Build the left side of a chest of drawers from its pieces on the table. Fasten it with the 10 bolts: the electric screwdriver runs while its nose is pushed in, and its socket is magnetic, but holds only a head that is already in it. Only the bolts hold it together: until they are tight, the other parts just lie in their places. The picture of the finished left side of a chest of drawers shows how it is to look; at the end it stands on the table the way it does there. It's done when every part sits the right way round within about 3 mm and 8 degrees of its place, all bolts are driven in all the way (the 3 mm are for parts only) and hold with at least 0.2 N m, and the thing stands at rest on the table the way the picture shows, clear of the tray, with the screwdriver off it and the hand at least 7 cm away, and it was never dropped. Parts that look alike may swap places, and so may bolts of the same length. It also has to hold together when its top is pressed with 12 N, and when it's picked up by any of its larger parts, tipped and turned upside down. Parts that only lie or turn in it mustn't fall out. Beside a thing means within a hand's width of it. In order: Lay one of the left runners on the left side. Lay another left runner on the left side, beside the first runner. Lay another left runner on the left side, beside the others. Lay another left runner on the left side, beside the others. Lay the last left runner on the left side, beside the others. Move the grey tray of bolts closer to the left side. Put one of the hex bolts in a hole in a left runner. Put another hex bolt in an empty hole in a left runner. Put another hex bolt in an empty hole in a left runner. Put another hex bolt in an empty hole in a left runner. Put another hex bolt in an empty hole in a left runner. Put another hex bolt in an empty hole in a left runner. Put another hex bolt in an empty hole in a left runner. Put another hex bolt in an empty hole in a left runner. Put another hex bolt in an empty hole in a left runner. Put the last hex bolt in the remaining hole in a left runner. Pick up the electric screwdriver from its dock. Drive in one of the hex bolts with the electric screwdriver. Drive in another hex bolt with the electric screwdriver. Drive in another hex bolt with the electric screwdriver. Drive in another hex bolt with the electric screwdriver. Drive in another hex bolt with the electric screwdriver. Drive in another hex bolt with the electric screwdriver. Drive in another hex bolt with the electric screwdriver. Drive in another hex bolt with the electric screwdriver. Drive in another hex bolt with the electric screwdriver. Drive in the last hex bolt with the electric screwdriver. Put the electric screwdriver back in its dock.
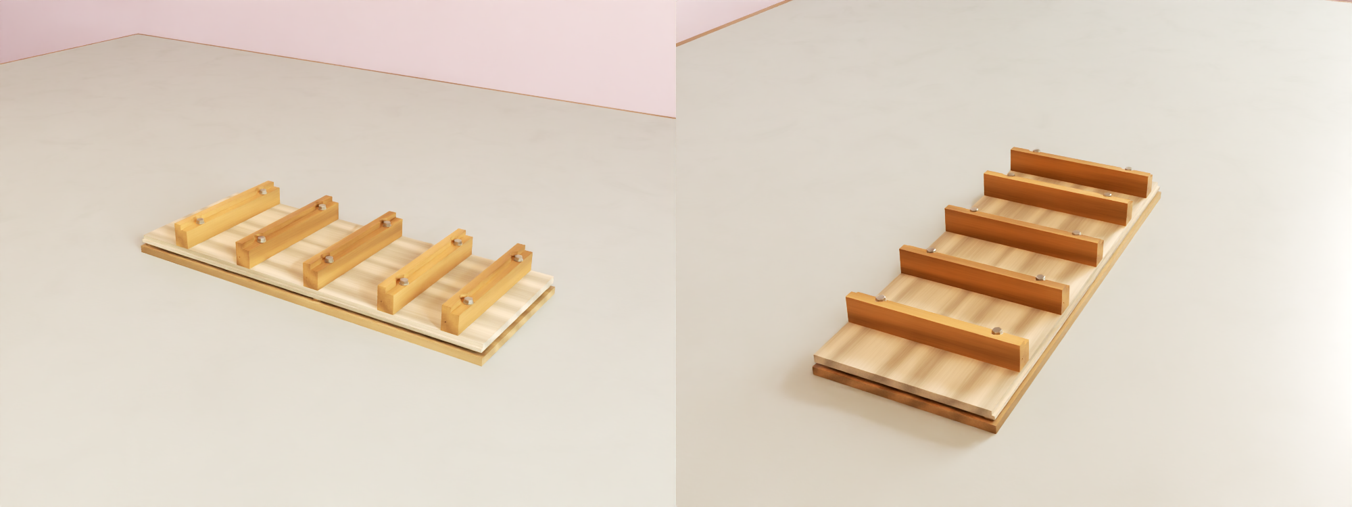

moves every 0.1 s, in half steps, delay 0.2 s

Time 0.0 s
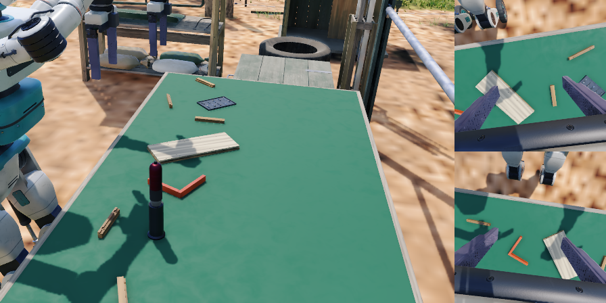C527 R419613596500600501513499599128e402572528 L445624691501600499512501599128e376562719

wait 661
L498500503
L496498509
L493498514498498499500
L492496519e483500508
L490496522498498499500
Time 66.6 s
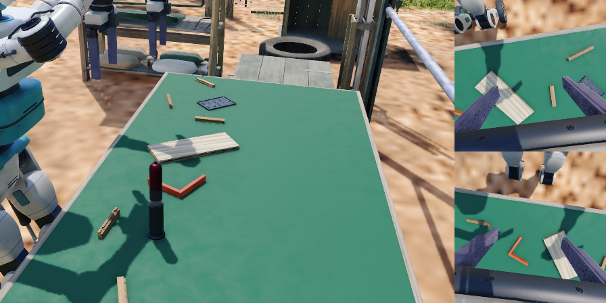C527 R419613596500600501513499599128e402572528 L444624692501600499512501599128e375563719

L486496524498496499500e478504512
L483498529498496499500
L481500533497498498500e470510516
L478502533496498499500
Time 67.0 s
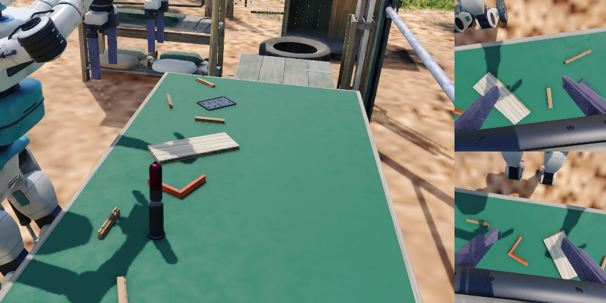C527 R419613596500600501513499599128e402572528 L441623697502600497509503600128e371564722

L476504529496498499500e468516519
L474508528494500498500e466516518
L472510527491500499500
L473514523490500501500e469530520
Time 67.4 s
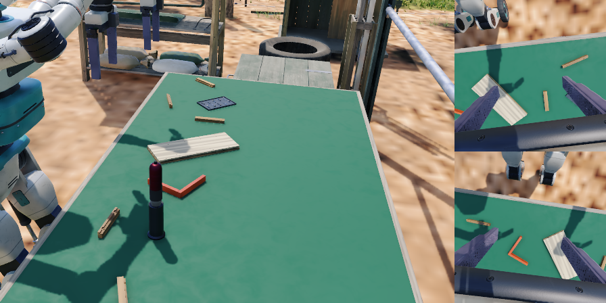C527 R419612596500600501513499599128e402572528 L436624704504600493508506599128e364567726

L476520518490502501500e472526517
L476522510491506499500
L477526502488508499500e479542517
L480528494487510501500
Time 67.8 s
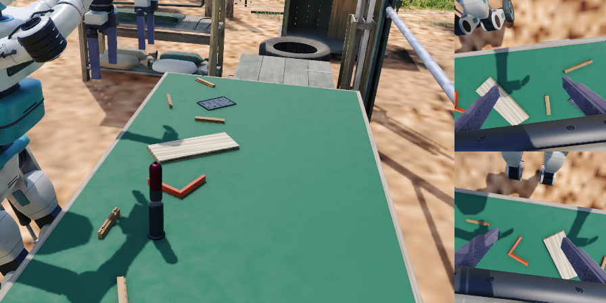C527 R419613596500600501513499599128e402572528 L431627709505599485510514599128e356574731

L484528487488512499500
L488530478487516498500e497548512
L491528470487520498500e505552511
L496526463487522498500e513550506
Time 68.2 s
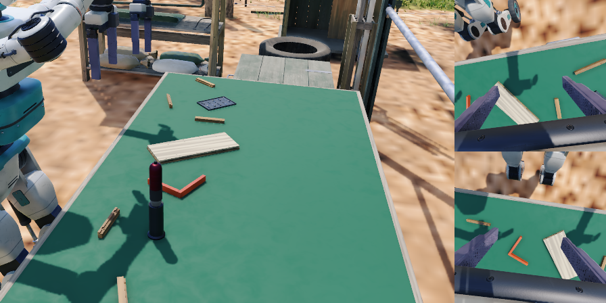C527 R419613596500600501513499599128e402572528 L427633707504597475518524595128e353584734

L500524454489524498500e519548503
L501520448491526496500
L503514445491530496500
L505510443493532496500e539540495
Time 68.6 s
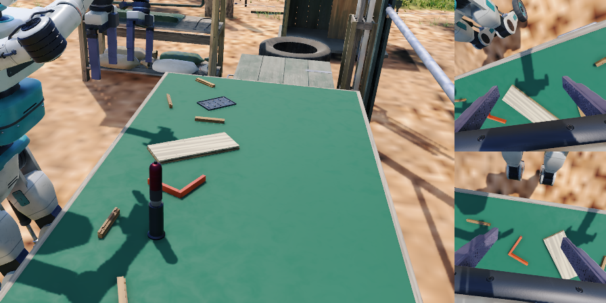C527 R419613596500600501513499599128e402572528 L426639698501594466535532588128e355595736

L507506442494532494500e542528492
Re500502500 L507500442497532493500e541516489
L507498442500532493500e544510488
L508486438504538491500e553502485
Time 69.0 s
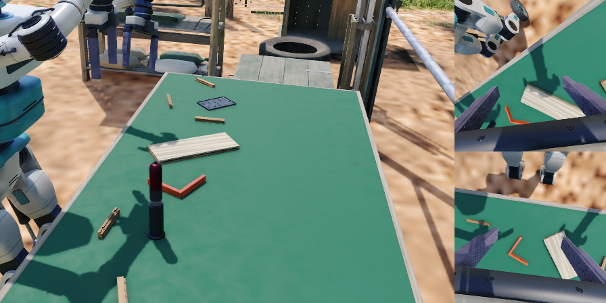C527 R419612596500600500513499599128e402571527 L427641685496592461556534575128e363602735

L507484442507538490500e550492483
Re499506502 L503488452506534492500e543490483
L503488459508530491500e539484485
L503482463509530489500e538480482
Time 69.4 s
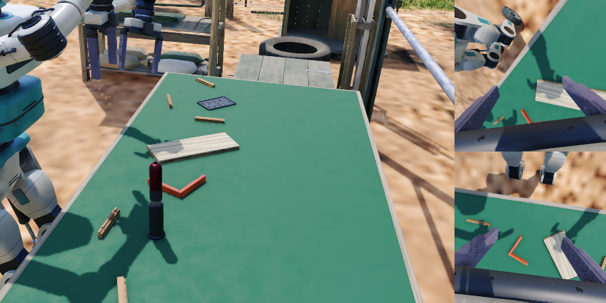C527 R419612596500600501513499599128e402571527 L429639673492594466576527558128e373603731

Re499500502 L501482467511528491500e534474482
L501486474513526492500e530474484
L503484481513524492500e527472482
L501484484513520492500e520468485
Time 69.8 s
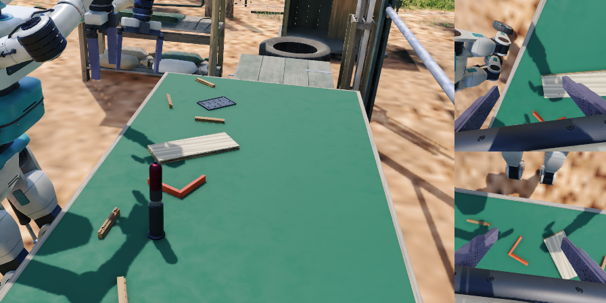C527 R419613596500600501513499599128e402572527 L429636666492597477589517542128e382599728

L501484488512518493500e517472485
L501484491512516493500
L499488494512514493500e513474487
L501488496511512495500
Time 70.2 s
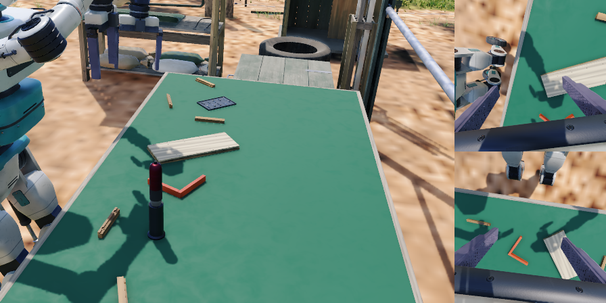C527 R419612596500600501513499599128e402572528 L430632662495599487596509528128e387592724

L502490497509510497500e507476490
L501492498509508497500
L500492500507506497500
L500494500504504498500e499488497
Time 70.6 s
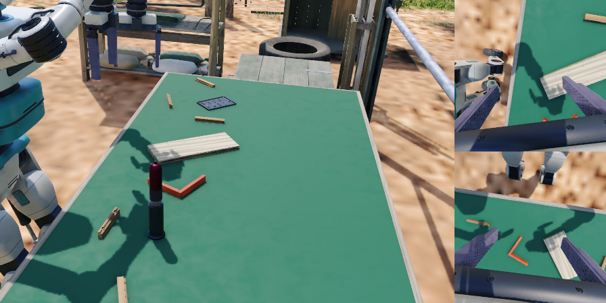C527 R419613596500600501513499599128e402572527 L430630662498600496598503520128e390587721

hold
hold
L500500500500500500500
hold
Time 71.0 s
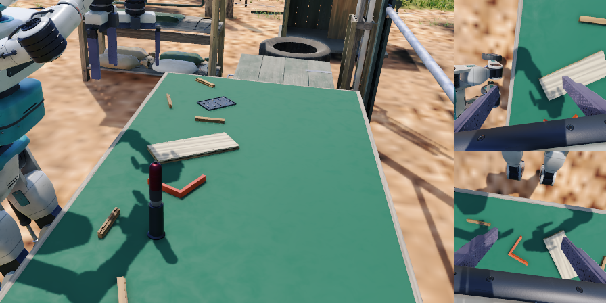C527 R419613596500600501513499599128e402572528 L430629662499600499598501518128e390585720

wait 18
R499502497 L501502503
R499506490500504500500e496494485 L502506508500496500500
R500512476500508500500e490486469 L504510519500490500500
R496520459500510500500e480482451 L508516532500484500500
R495530443500516500500e470476434 L510524543500478500500
R493540428500520500500e463482422 L511532555500472500500
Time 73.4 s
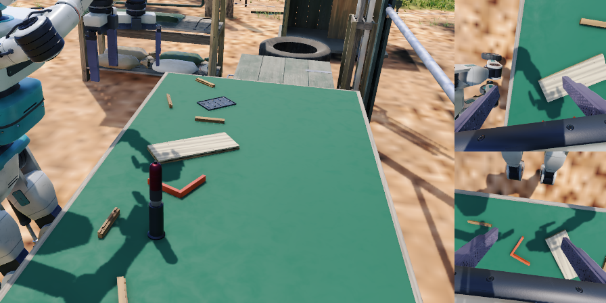C527 R419614594500600500516499599128e401571524 L430630664499600499598501521128e389585722

R490544418500524500500 L514538565501468498500
R489548413499526502500 L515540570501466498500
R491550410499526502500 L516538573502464501500
R491548410500524500500e458530419 L516540573502464501500
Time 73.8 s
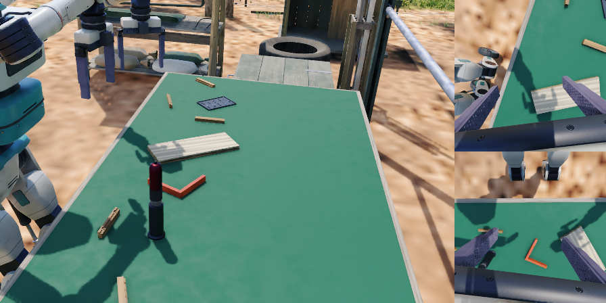C527 R418622578501600501530499595128e394569508 L433637676500600498591501541128e382590727

R489548408500524500500 L514542572500464500500
R489548408499526502500 L511540573501464498500
R491548410499526502500 L514540572501464498500
R491546410499526502500 L514540572500464500500
